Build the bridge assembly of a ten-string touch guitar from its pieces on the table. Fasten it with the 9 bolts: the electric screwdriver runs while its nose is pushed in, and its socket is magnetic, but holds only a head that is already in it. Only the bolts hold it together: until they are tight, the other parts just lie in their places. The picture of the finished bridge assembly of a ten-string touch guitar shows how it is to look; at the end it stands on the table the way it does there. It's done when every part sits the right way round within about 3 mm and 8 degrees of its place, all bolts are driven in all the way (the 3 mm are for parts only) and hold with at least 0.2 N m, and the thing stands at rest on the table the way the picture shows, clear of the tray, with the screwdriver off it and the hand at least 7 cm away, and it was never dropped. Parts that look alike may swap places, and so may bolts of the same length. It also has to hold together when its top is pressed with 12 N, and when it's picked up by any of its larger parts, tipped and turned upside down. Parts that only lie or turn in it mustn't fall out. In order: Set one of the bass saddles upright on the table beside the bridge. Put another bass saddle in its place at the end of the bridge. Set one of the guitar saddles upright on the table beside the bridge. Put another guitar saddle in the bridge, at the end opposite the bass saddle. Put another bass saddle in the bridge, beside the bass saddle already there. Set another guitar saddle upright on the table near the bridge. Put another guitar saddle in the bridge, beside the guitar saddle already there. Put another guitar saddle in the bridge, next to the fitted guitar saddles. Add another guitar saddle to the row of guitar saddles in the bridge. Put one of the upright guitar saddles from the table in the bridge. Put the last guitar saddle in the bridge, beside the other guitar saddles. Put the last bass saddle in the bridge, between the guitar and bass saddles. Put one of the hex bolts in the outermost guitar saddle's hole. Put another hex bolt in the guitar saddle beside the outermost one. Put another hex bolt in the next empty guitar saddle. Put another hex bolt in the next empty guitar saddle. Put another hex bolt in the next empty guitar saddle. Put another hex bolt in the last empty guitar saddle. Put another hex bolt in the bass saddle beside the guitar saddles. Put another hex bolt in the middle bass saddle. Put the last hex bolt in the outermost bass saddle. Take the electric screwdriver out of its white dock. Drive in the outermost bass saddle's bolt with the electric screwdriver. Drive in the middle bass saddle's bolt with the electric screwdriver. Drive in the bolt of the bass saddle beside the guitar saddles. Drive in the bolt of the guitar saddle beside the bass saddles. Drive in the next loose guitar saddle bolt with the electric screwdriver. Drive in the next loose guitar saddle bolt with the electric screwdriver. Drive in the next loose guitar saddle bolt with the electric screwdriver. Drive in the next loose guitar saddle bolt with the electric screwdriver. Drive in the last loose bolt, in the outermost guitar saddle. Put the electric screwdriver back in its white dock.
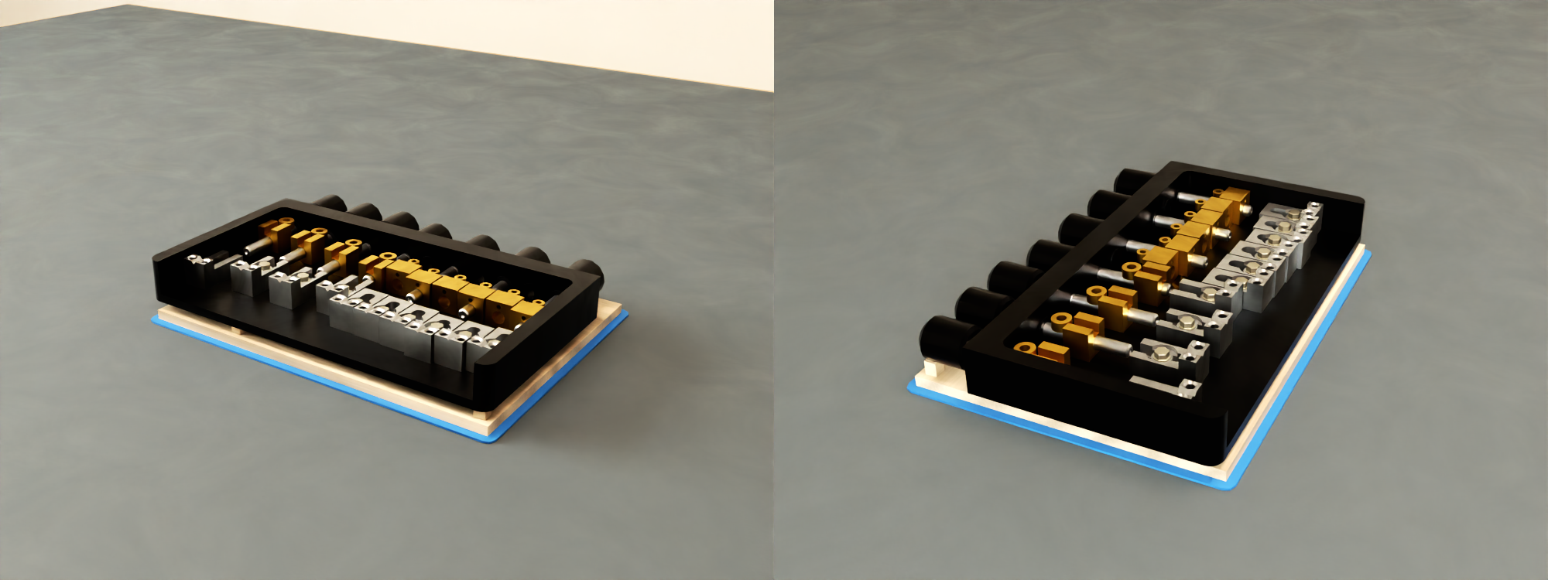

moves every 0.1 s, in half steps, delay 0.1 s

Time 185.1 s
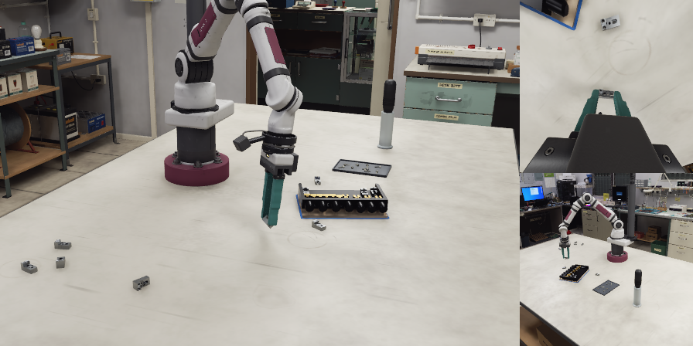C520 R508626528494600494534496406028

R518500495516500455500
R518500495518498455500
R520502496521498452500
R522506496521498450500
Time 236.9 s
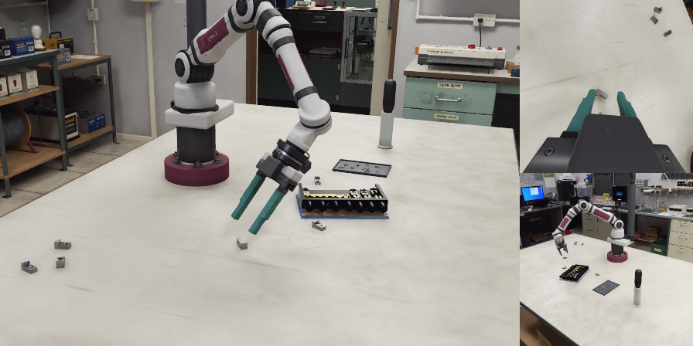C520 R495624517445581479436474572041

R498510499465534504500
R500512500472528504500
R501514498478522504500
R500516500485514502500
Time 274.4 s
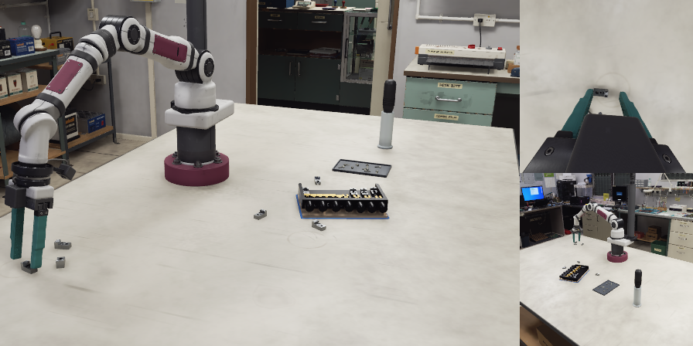C520 R396632491488598483418500558046

R500500500500500500462
hold
hold
hold
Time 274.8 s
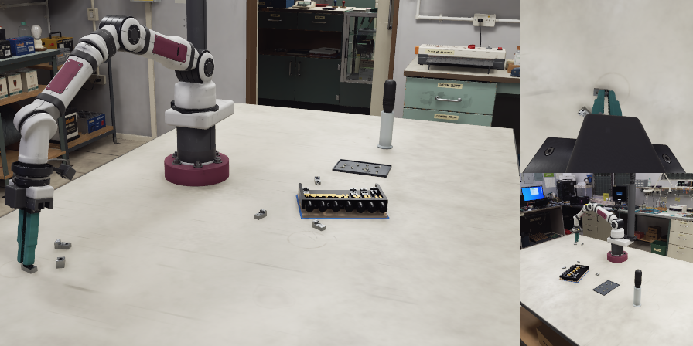C520 R396632491488598483418500558007

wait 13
R502492499
R507476498
R523462494501504498500
R547456489501508496500
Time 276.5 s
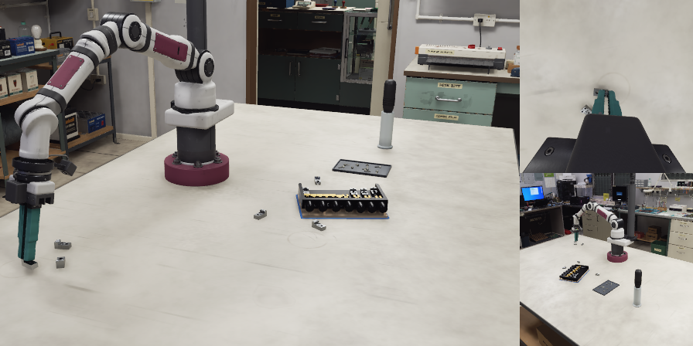C520 R398629491488598483418500558007

R571462486502512494500
R590474485502512492500
R597482490502512492500
R598486494502512494500
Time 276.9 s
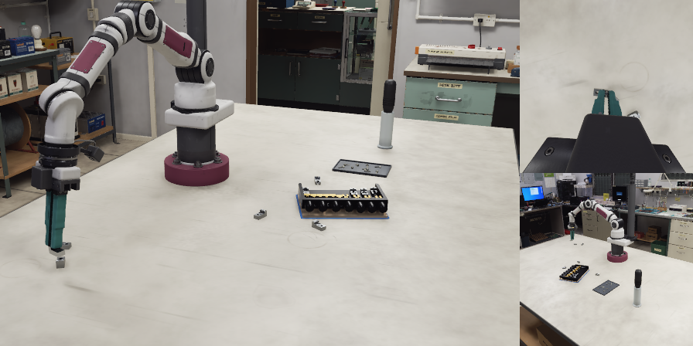C520 R414622488490598485424503565007

R601486499504512495500
R601486503504512493500
R604486508504512493500
R605488513504512495500
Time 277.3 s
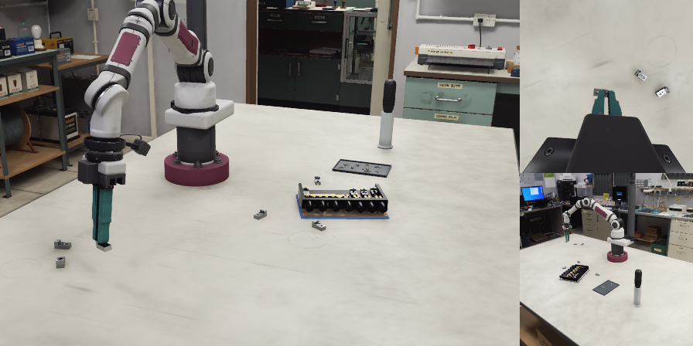C520 R435618488492599487430504571007

R601492520504512495500
R597494525504512495500
R596494529504512495500
R596496533506512495500
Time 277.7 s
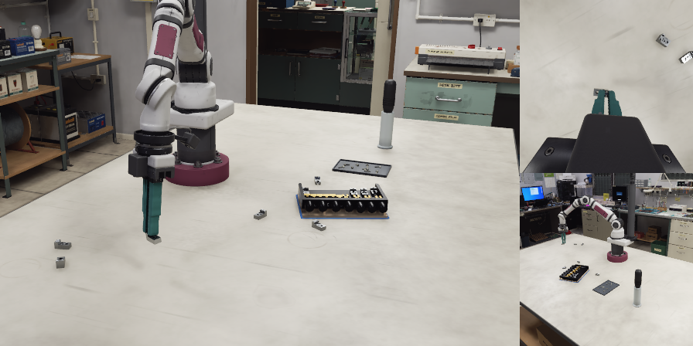C520 R456616492494599490437504577007

R595496537505512497500
R594498541505512497500
R592500547505514497500
R591502551505514497500
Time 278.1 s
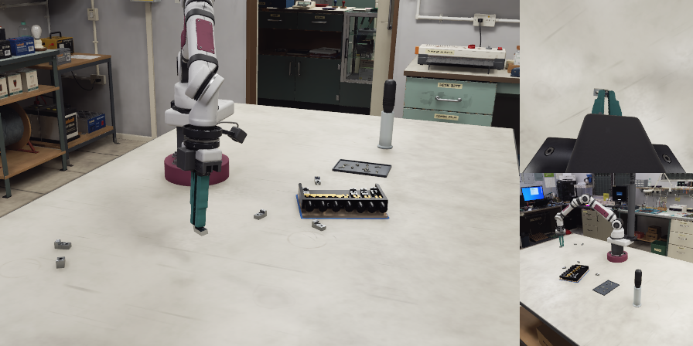C520 R477616500494600493444503583007

R588500556504512499500
R585498559504512499500
R579496564504514499500
R576498567504514499500
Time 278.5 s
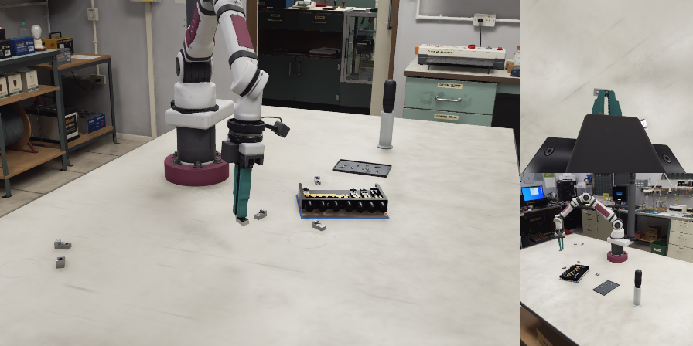C520 R495615513493600495453501588007

R573500570504514501500
R568500573506514502500
R563500575503514503500
R562504579503514503500
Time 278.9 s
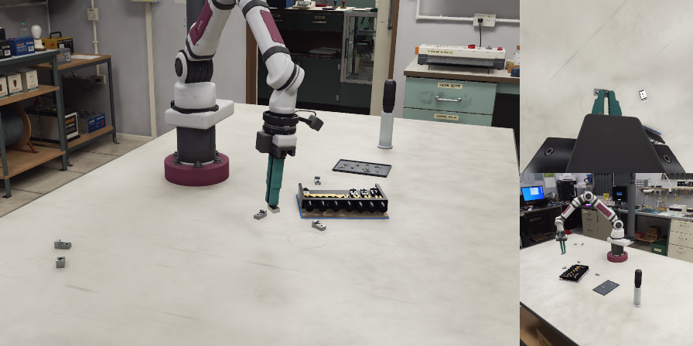C520 R510615528491600498462499593007

R558504584503514503500
R555504588503516503500
R547504592501516504500
R541506594501516504500
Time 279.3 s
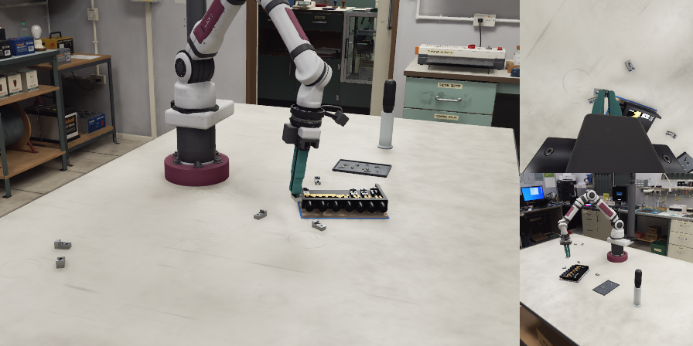C520 R523616546488599499473497596007

R536508595501518504500
R534508596500518506500
R528510594500518506500
R522512586498518506500
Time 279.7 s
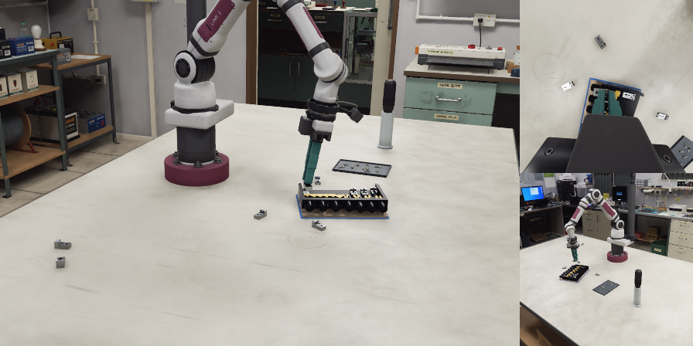C520 R530617566483599499485498599007

R515516574498516506500
R513520560499514504500
R510522543499510502500
R508522523499506502500
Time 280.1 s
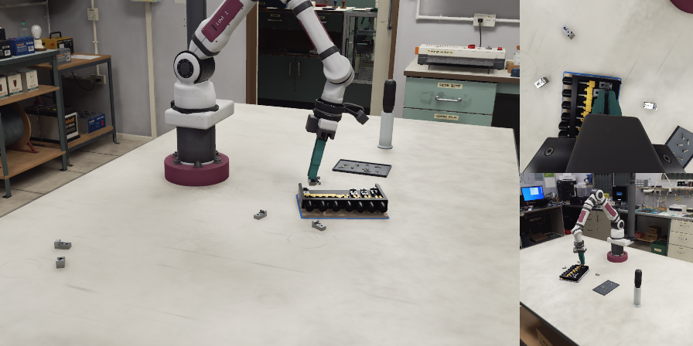C520 R534621580480598499496500600007

R503518509
R501510502
hold
hold
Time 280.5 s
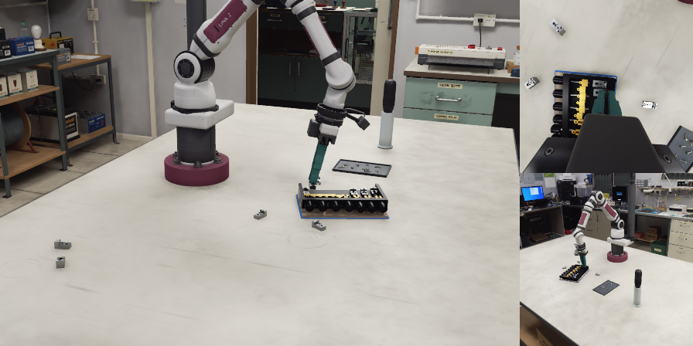C520 R534624583479598499497500600007

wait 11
R500502500
R500514500
R500526500
R500522500
hold
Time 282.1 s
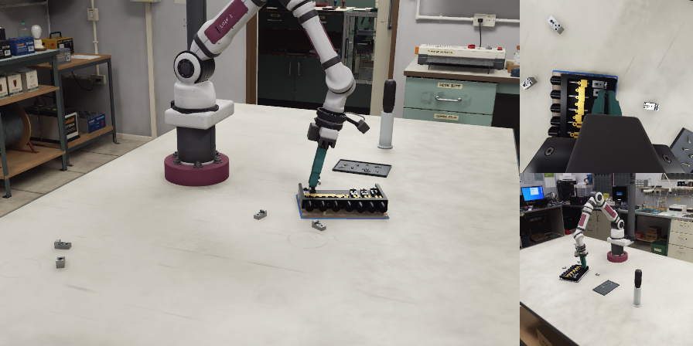C520 R534627583479598499497500600007

R500502500
hold
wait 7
R499500498
hold
